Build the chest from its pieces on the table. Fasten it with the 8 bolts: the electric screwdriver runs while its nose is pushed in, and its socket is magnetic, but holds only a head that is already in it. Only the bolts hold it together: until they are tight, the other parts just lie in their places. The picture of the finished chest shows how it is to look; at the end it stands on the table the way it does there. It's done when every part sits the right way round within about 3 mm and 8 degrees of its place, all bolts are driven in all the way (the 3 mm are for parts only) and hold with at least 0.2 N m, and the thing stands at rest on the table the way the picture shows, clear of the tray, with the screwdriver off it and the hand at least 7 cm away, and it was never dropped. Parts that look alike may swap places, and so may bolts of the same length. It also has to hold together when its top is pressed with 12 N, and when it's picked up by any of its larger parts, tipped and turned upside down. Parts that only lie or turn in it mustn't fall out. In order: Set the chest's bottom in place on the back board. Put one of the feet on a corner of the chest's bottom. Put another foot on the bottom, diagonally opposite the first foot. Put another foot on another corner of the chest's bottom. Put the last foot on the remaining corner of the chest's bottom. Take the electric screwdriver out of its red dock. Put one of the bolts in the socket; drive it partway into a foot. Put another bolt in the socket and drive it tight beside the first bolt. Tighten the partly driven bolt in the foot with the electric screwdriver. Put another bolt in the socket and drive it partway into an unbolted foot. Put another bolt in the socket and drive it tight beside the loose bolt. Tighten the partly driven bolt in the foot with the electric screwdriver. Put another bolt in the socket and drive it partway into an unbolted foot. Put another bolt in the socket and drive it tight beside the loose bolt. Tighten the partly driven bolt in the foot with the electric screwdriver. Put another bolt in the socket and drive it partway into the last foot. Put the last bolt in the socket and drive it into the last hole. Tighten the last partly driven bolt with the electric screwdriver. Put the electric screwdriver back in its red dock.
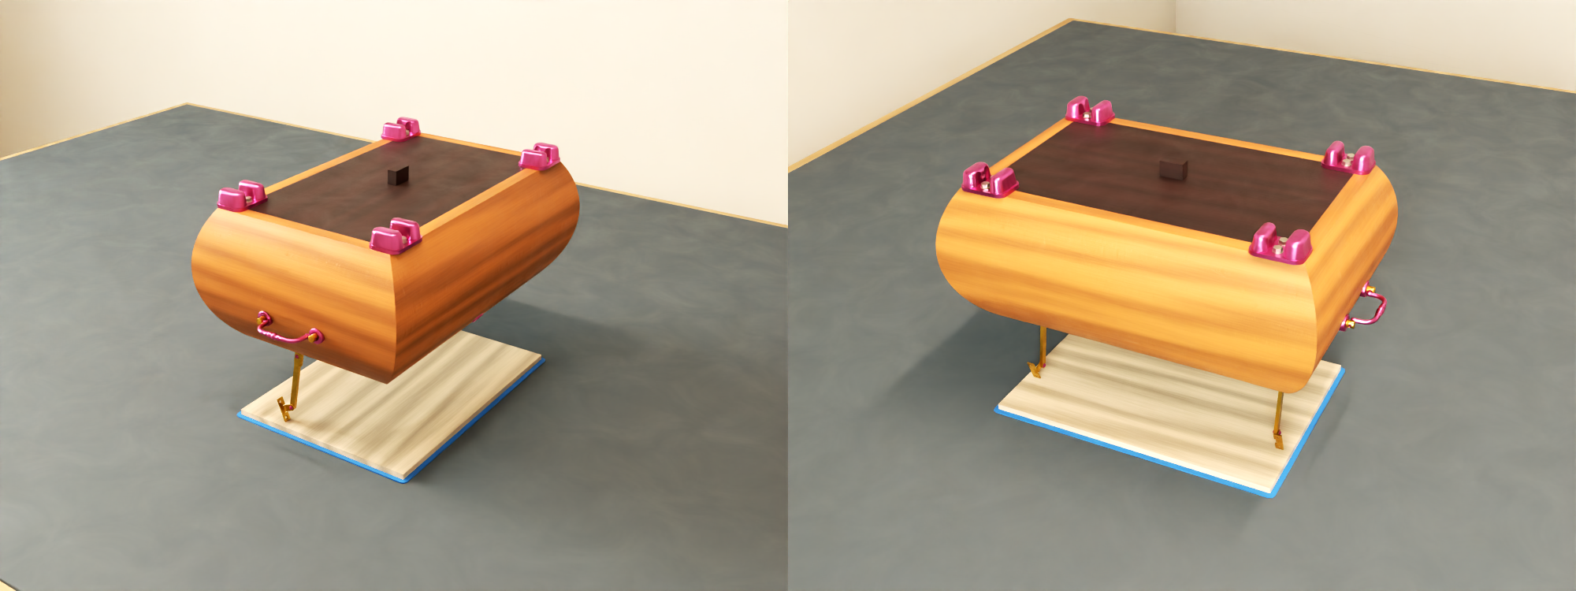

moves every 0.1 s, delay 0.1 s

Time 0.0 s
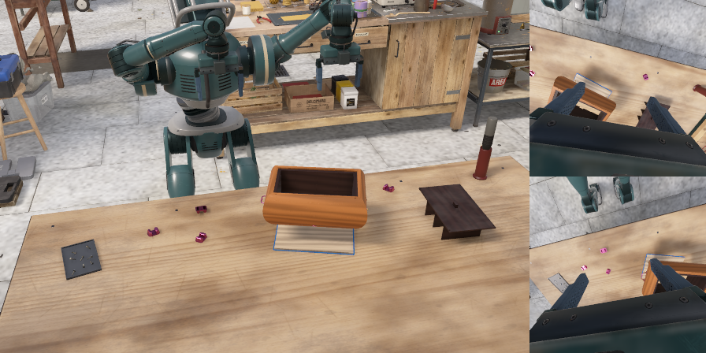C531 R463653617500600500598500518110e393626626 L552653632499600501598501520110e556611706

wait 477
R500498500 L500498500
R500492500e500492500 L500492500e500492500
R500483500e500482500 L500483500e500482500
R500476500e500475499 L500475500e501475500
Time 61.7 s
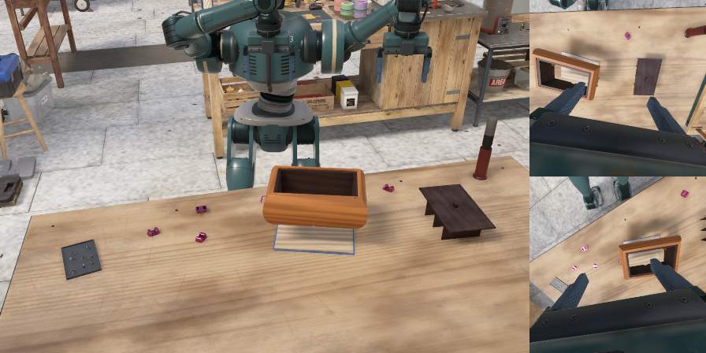C531 R500634603500600499600500492110e434607629 L590634594500600501600501494110e612593665

L518498502498496500500
L526498503497494501500e508503513
L533498504496492501500
L539499506496491501500e512507518
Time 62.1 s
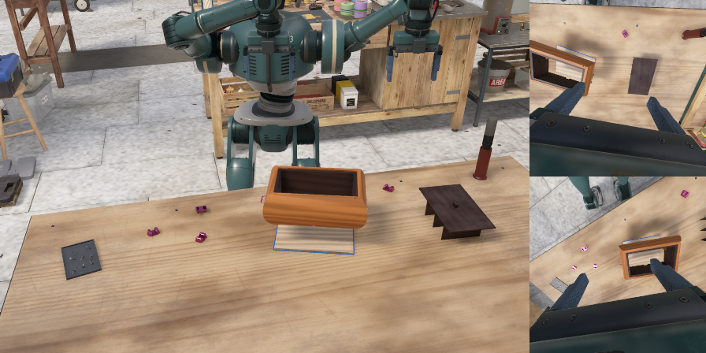C531 R500634603500600500600500492110e434607629 L598633595499600498600501502110e615594668

L544501508496490502500
L548504510495488503500e515513522
L552509513496487503500
L553514516496488503500e516519522
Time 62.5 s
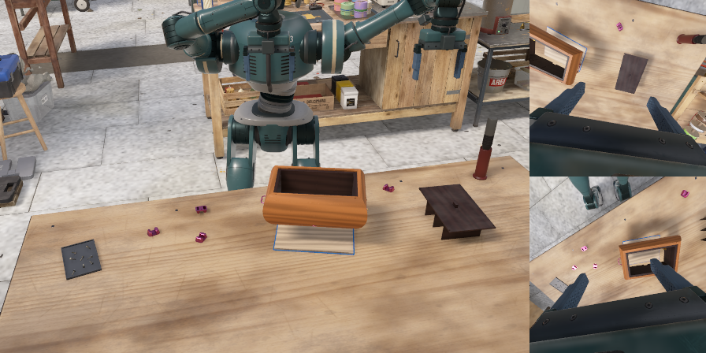C531 R500634603500600500600500492110e434607629 L617634599496599490598506518110e621598676

L553521517497488504500
L551527518498488505500e516527519
L547535517499489506500
L541541515500491506500e513532512
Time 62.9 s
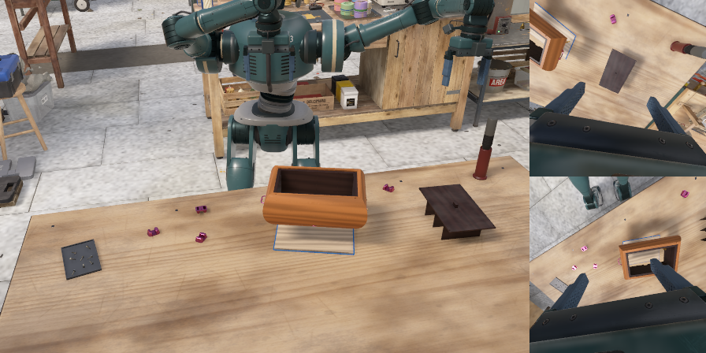C531 R500634603500600499600500492110e434607629 L639644606491598485593514534110e628609685

L534548512501492506500
L526551508501494505500e509536503
L517554503502496505500e508539497
L509554497503499505500e505537491
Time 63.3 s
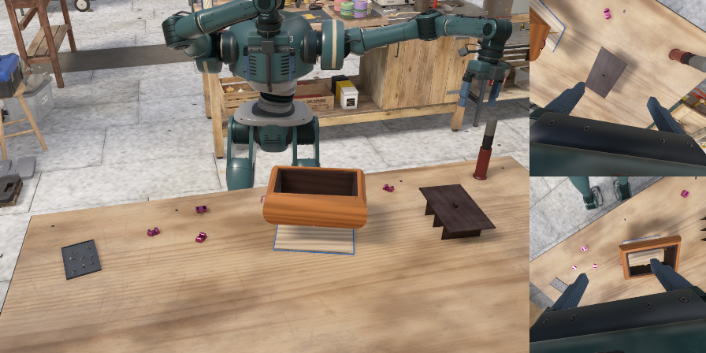C531 R500634603500600499600500492110e434607629 L653664611484597484587522543110e633623688

L501552491503501504500
L495550486504503503500
L490544482504504501500e498530476
Re499499500 L486539478504506500500e496523474
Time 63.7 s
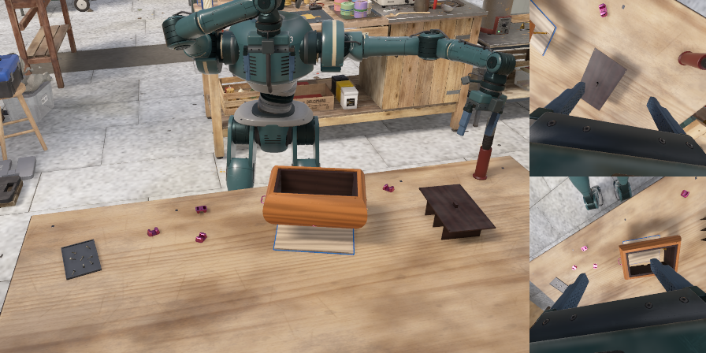C531 R500634603500600499600500492110e434607629 L653686606477597489587525542110e634638682

L484532475503507498500
L481526470503509497500e492514467
L480519467502510495500
L483512472502509494500e490503472
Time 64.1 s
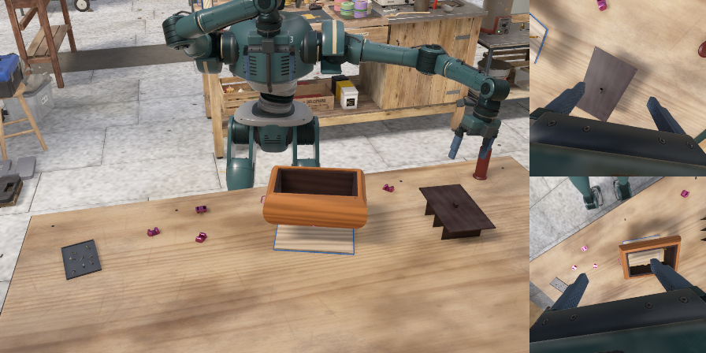C531 R500634603500600499600500492110e434607629 L646699596479598496592521534110e632647671

L485507475502508493500
L488502476501508493500e490496476
L489500478500507493500
L492496480500506493500e492493483
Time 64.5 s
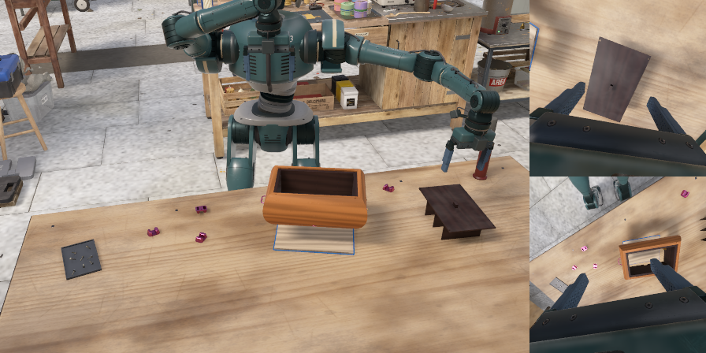C531 R500634603500600500600500492110e434607629 L640701585488599501597511523110e628648659

L494495483500506494500
L496493486500505495500
L496495490500503496500e495495491
L498496493500502497500
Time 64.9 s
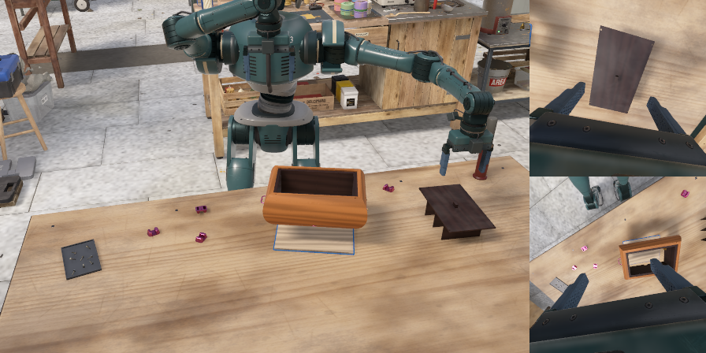C531 R500634603500600499600500492110e434607629 L637699578497600501599503515110e624646652

L499498495499501498500
hold
hold
hold
hold
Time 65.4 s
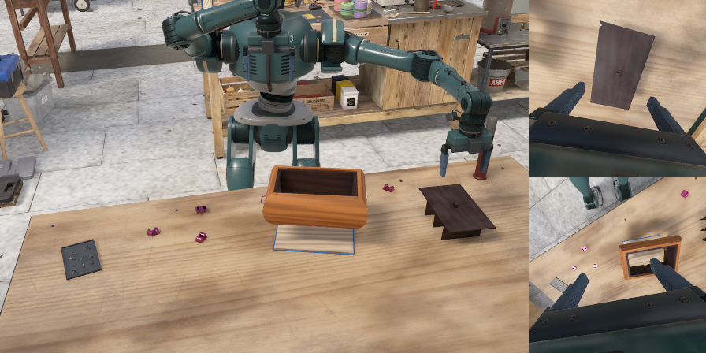C531 R500634603500600500600500492110e434607629 L637698577499600501599501514110e623644651

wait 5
L500501500500500500495
L500503500
L500505500500500500487
L499508501
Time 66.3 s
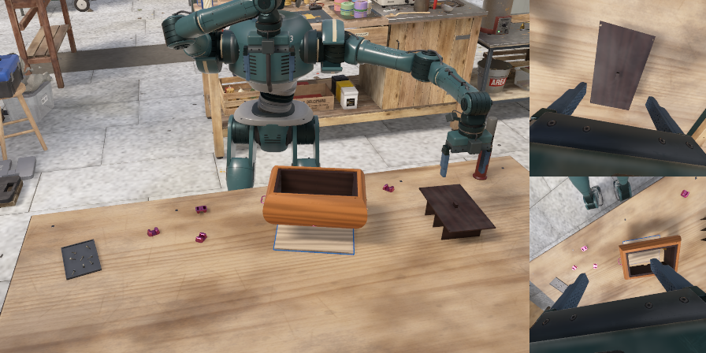C531 R500634603500600499600500492110e434607629 L637699577499600501599501514101e623645651

L499511501500500500486
L500512500
L500512499500500500483
L500513499
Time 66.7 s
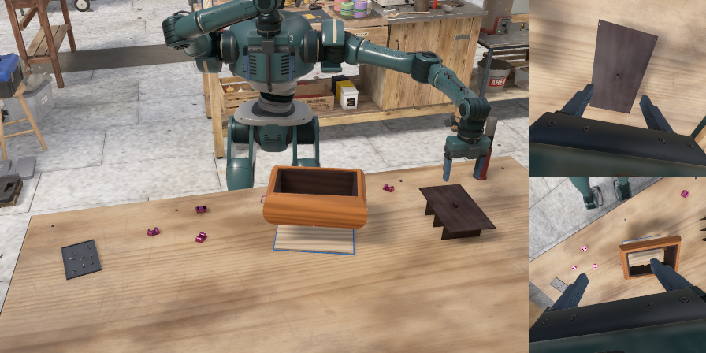C531 R500634603500600499600500492110e434607629 L637704577499600501599501514078e623646651

L500513500500500500484
L500513500
L499513500500500500484
L499513500
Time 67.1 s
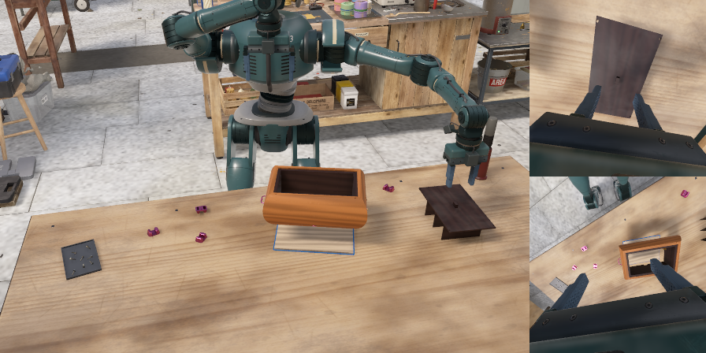C531 R500634603500600499600500492110e434607629 L637709577499600501599501514053e623648651

L499512500500500500486
L500511500
L500509500500500500494
L501507500
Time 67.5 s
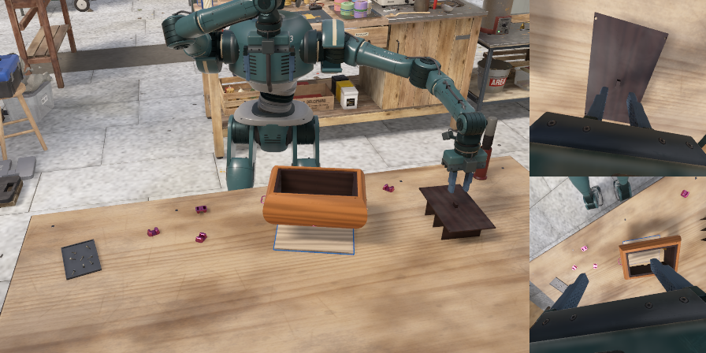C531 R500634603500600499600500492110e434607629 L637714577499600501599501514030e622650650

hold
L500502500
L500501500
hold
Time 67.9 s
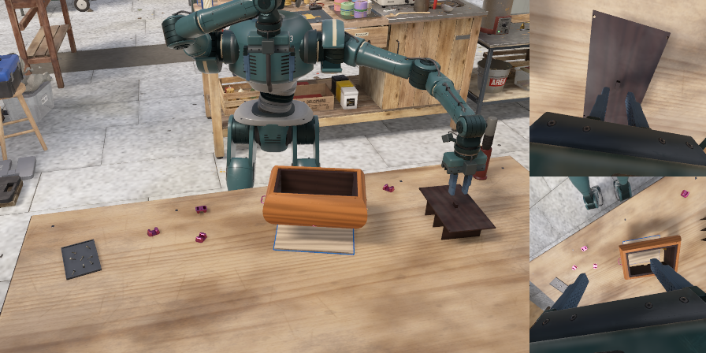C531 R500634603500600499600500492110e434607629 L637716577499600501599501514030e622650650

hold
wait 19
L500502500
L500507500
L499513499
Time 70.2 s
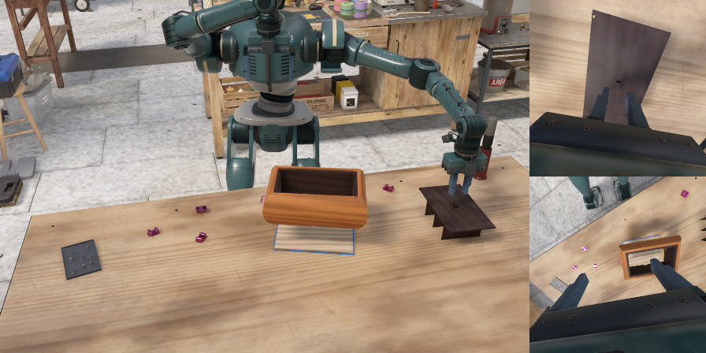C531 R500634603500600499600500492110e434607629 L637716577499600501599501514030e622651650

L499518499
L500519499
L501516499
L501512499
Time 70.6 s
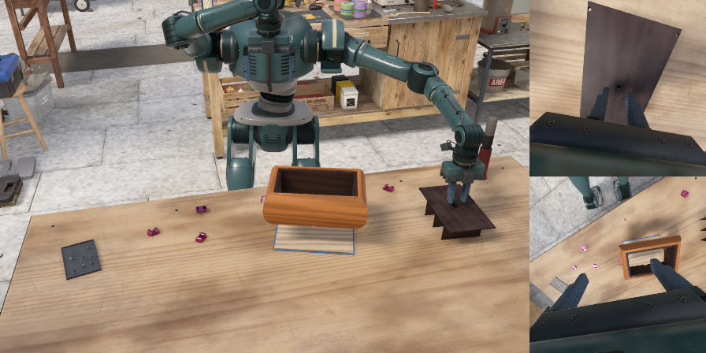C531 R500634603500600499600500492110e434607629 L637724576499600501599501514030e621653648

L500508500
L500506500e499499498
L500504500
hold
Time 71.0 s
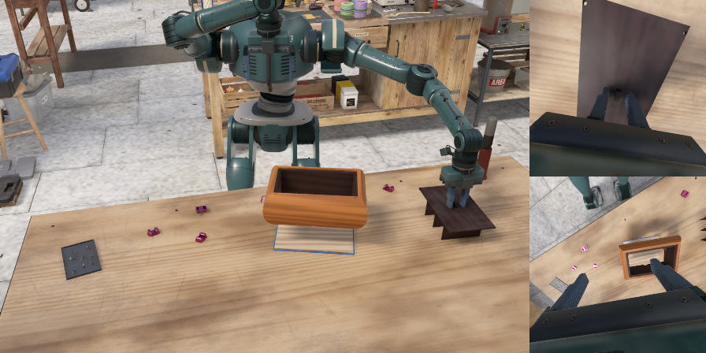C531 R500634603500600499600500492110e434607629 L637727576499600501599501514030e620654647

hold
L500500500500500500470
hold
hold
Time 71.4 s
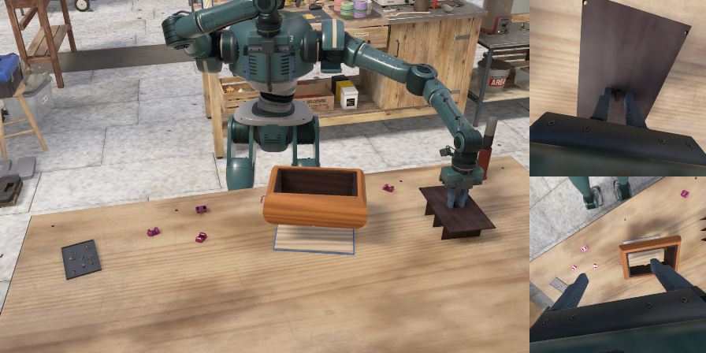C531 R500634603500600499600500492110e434607629 L637727576499600501599501514020e620654647

hold
hold
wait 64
L500499500
L501492500
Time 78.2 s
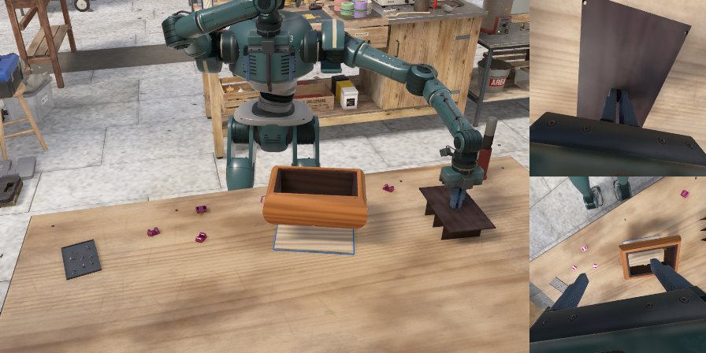C531 R500634603500600499600500492110e434607629 L637727576499600501599501514007e620654647

L501483500500499500500
L500470500500495500500
L498460500500491500500
L497453500500488500500
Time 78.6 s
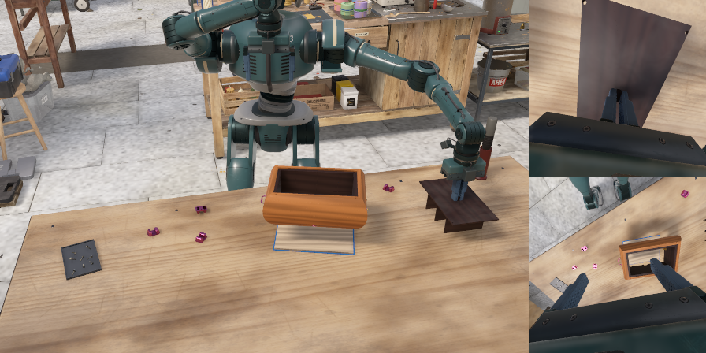C531 R500634603500600500600500492110e434607629 L637718576499600501598501519007e621652649

L494450499500487501500
L488449499499487501500
L483450500499487500500
L478453500500486500500e501484501
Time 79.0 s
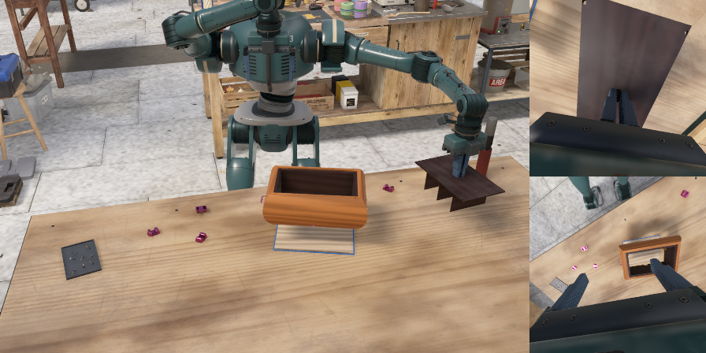C531 R500634603500600500600500492110e434607629 L633697576499600499593502537007e623645651

Re500501500 L473456498500486501500
L467461496500487501500e497487494
L462466497500487500500
L456470497499486500500
